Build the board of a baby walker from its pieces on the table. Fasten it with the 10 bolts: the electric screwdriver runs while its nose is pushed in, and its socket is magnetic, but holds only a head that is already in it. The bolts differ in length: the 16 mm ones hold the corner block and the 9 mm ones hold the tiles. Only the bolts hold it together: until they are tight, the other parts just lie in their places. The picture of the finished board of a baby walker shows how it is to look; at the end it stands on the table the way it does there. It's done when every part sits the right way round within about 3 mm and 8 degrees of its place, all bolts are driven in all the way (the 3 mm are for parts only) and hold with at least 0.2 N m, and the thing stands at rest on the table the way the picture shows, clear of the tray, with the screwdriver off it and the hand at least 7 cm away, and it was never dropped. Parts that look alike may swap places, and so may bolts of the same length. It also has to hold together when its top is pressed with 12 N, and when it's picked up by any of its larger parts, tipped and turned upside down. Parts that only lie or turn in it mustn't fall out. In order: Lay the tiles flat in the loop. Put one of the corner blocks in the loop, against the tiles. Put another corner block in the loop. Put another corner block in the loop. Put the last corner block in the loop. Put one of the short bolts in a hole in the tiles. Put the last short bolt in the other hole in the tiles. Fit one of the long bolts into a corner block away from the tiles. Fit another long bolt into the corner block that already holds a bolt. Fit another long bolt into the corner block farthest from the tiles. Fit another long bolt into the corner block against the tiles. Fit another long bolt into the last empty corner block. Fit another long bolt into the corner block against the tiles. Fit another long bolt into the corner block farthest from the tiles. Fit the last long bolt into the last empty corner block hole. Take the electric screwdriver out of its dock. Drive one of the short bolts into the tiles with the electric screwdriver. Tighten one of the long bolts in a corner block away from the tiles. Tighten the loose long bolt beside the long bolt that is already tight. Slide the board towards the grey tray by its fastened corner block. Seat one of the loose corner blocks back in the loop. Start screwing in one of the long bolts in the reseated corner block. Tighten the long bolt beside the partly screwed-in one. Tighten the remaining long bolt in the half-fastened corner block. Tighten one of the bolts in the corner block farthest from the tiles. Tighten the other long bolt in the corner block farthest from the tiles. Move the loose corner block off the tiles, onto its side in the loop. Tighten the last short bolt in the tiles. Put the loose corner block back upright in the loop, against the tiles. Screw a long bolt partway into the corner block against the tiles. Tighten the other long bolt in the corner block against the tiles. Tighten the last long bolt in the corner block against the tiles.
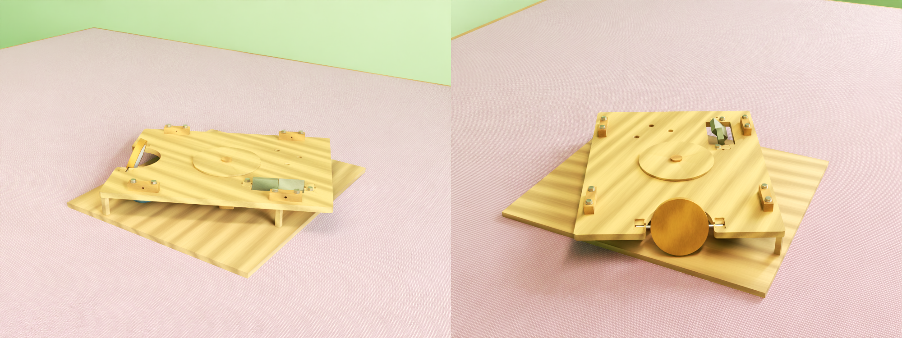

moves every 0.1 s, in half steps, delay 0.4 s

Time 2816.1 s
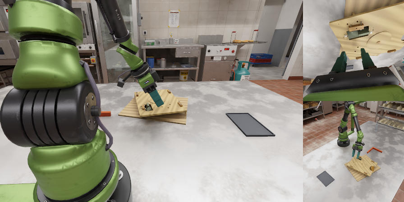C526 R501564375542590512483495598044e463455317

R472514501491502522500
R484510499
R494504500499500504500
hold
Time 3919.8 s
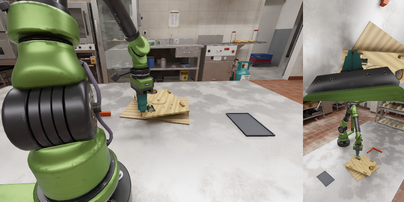C526 R485571369501600500458500591005e457458322

R499502501501522499506
hold
hold
hold
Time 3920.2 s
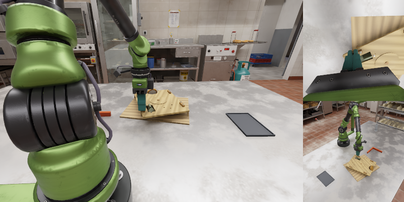C526 R485571370500600499509501600005e453459324

hold
R501500499500496500500
R501500499500482500500
R501500499500466500500
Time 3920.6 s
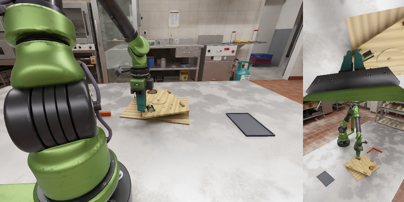C526 R485571370501600500519500598011e452459324

R501500499499446501500
R501500496499430501500
R501500496500422500500
R501500496500422500500
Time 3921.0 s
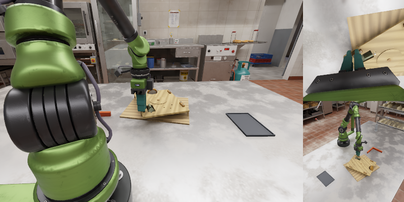C526 R485571370501600500513500599011e453459324

R501498496500422500500
R503498497500422500500
R504498498500424500500
R503498500500424500500
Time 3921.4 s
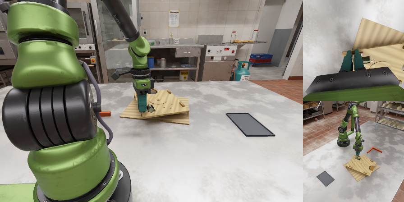C526 R485571369500600500467500594011e457458323

R503500500500422500500
R504500498500422500500
R504500498500422500500
R504500498500422500500
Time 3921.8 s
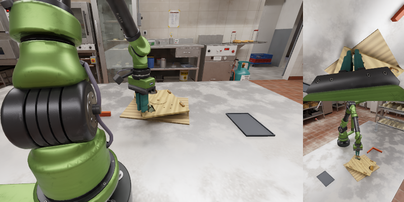C526 R486571368500600500421500561011e460457321

R504500498500424500500
R504500501500424500500
R503500503499422499500
R503500503499422499500e506502503
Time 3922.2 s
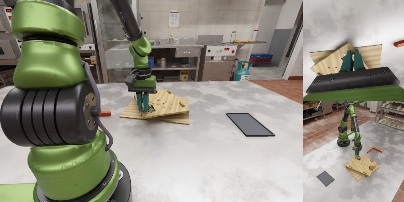C526 R486571368500600500400500508011e464456320

R503500503500422500500
R503500503499422501500
R502498504500422500500
R502498504500424500500
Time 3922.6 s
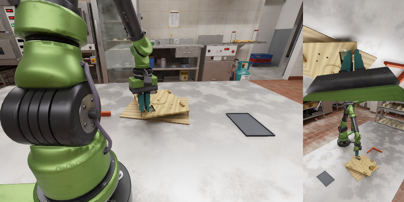C526 R487571368500600500412500453011e467456319

R502500504500424500500
R500500503500422500500
R500500503500422500500
R500500503500422500500
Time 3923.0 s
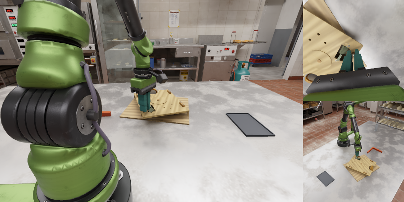C526 R488571369500600500452500412011e469456319

R499500504500422500500
R499500504500426500500
R497500503500440500500
R499500501500458500500
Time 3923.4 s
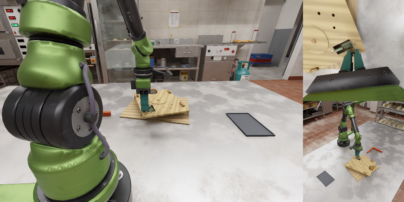C526 R488570370500600500506500400011e471457319

R499500501500478500500
hold
hold
hold
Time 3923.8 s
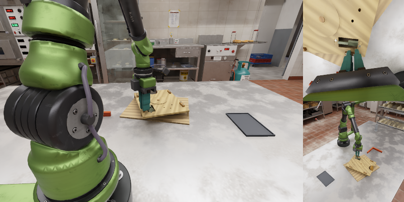C526 R487570370500600500555500417011e473457319

hold
hold
hold
hold
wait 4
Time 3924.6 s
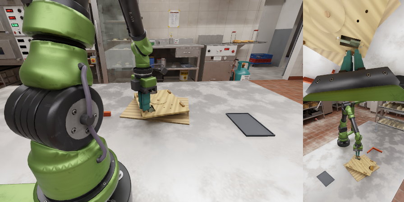C526 R487570371500600500563500423011e474457319

hold
R500500500500500500497
hold
R500500500500500500508
hold
R500500500500500500508
R500500500500500500497
R500500500500500500497
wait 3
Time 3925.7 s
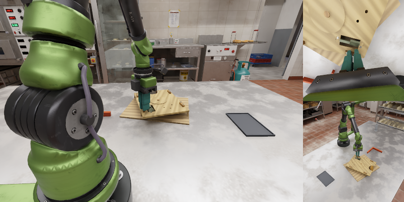C526 R487570371500600500563500423009e474457319

R500500500500506500500
R500500500500520500500
R501500499500540500500
R500500497500560500500
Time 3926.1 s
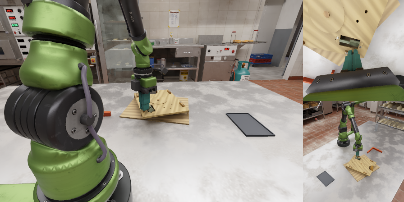C526 R487570370500600500563500423005e474457319

R501500496500572500500
R501500496500576500500
R501500496500578500508
R500500494500578500500
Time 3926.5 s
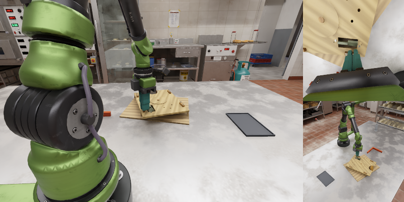C526 R488570370500600500546500411005e473457319

R500500494500578500500
R500500494500576500508e482500502
R497500494499578501500
R497500494499578501500
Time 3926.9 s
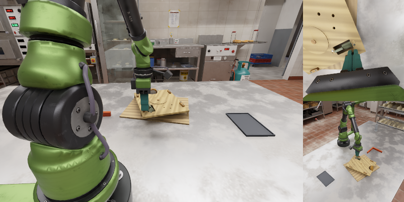C526 R488570370500600500491500400005e471457319

R497500494497578500500
R496500496499576499500
R496500496500576500500
R494500497500578500500
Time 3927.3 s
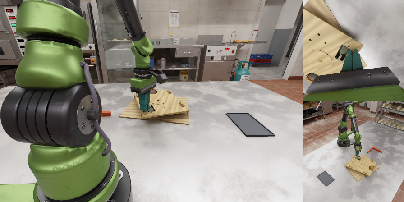C526 R488570369500600500439500421006e468456319

R494500497499578501500
R496500499499578501500
R497500500500578500500
R496500502500576500500
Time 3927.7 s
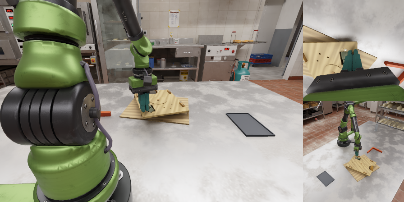C526 R487570368501600500406501467005e465456319

R497500503500578500500
R497500503500578500500
R499500501501578499500
R499502501501578499500
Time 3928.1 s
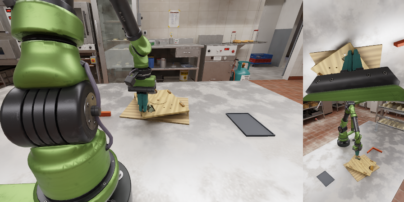C526 R486570368501600499403501523006e463457320

R499502501500578500500
R499502501500576500500
R499502501500578500500e476506511
R500502503500578500500
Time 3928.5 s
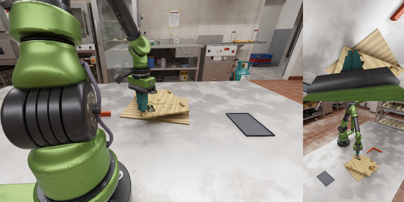C526 R485570369501600500431501572005e460457321

R500502503500572500500
R501502501500556500500
R500500500500538500514
R500500500500518500506
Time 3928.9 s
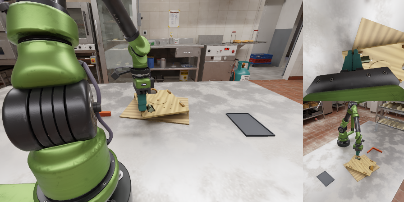C526 R485571369500600500481500598006e456458323

hold
hold
hold
hold
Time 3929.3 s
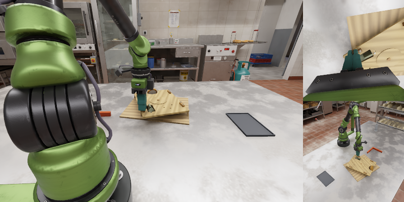C526 R485571370500600500518500598005e453459324

R500500500500494500500
R499500499500480500500
R499500499500462500500
R500500497500442500500
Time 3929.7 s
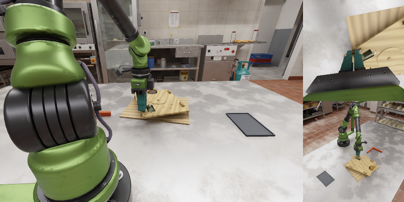C526 R485571370500600500519500598011e452459324

R500500497500428500500
R500500497500422500500
R500500497500422500500
R501502496500422500500
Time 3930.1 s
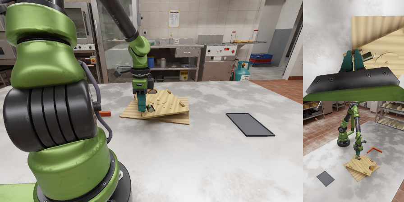C526 R485571370500600500499500600011e454459324

R501502496500422500500
R503500497500422500500
R504498498500424500500
R506500500499424499500
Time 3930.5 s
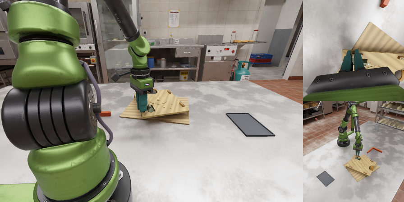C526 R485571369500600500445500584011e458458322

R504500501499422499500
R503500500500422500500
R503498500500422500500
R504500501500422500500
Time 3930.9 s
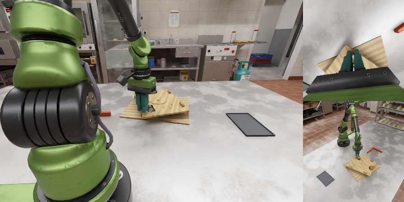C526 R486571368500600500409500541011e461457320

R506500503500424500500
R504498501500424500500
R504498501500422500500
R504500501500422500500
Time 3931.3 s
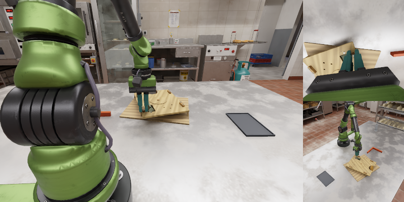C526 R486571368501600500401501484011e464456320

R503500503500422500500
R502500504500422500500
R502500504500422500500
R500500503500424500500
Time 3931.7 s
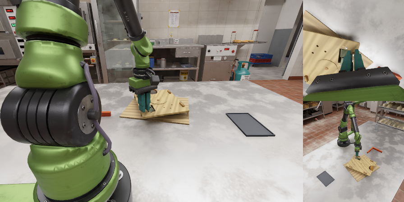C526 R487571369500600500426500433011e467456319

R500500503500424500500
R502498504500422500500
R500498506499422499500
R499500504500422500500e503502503
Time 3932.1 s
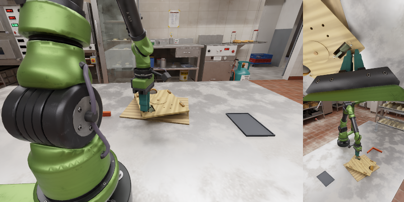C526 R488571369500600500474500403011e470456319

R497502503500428500500
R499502501500444500500
R499502501500462500500
R499500501500482500500
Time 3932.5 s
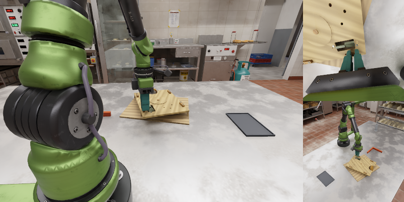C526 R488570370500600500531500405011e472457319

R500500500
R500500500500500500500
hold
hold
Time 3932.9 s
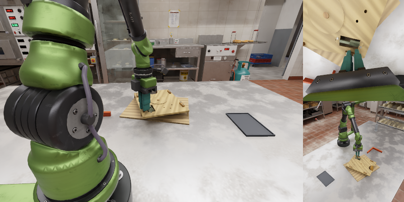C526 R487571371500600500563500422011e473457319

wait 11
R503500500
R503498500500502500500
R503498500500514500500
R500500500500530500500
R500500497500548500500
R500500497500560500500
R500500497500564500500
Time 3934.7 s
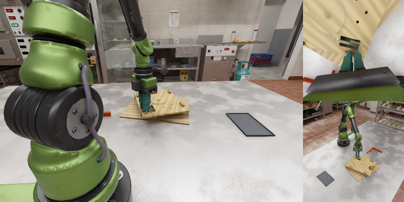C526 R488571371500600500563500422011e473457319

R500500497500564500500
R500500497500564500500
R500498497500566500500
R498500496500566500500
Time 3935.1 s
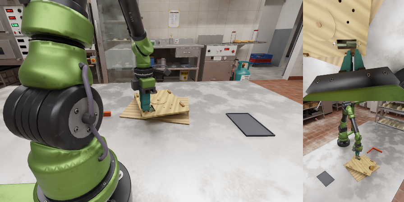C526 R488570370500600500535500406011e472457319

R498500496500566500500
R500500497500566500500
R500502497500562500500
R497502497500550500500
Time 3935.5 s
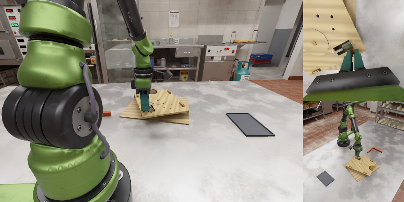C526 R488570370500600500488500401011e470457319

R499500499500536500500
R497500500500518500500
R497500503
R494500503
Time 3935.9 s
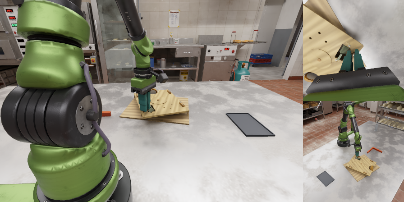C526 R488571369500600500443500418011e468457319

R496500504
R497500503
R497500503
hold
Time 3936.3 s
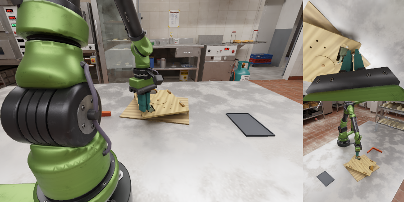C526 R487571369500600500430500428011e468457320

hold
hold
hold
hold
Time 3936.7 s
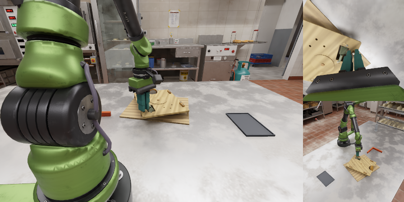C526 R486571370500600500431500428011e467457320

hold
hold
hold
hold
hold
hold
hold
hold
hold
R501500499
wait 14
R500502500
hold
R500502500
hold
hold
hold
hold
hold
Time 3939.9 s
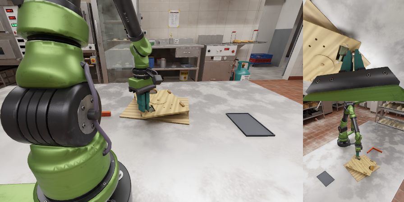C526 R487571370500600500431500428011e467457320

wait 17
R501500499500500500489
hold
hold
hold
hold
hold
hold
hold
hold
hold
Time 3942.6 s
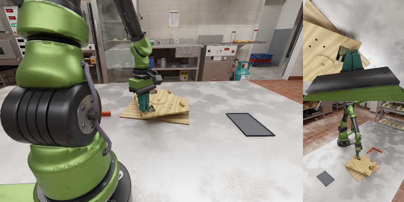C526 R487571369500600500431500428006e468457320

hold
hold
hold
hold
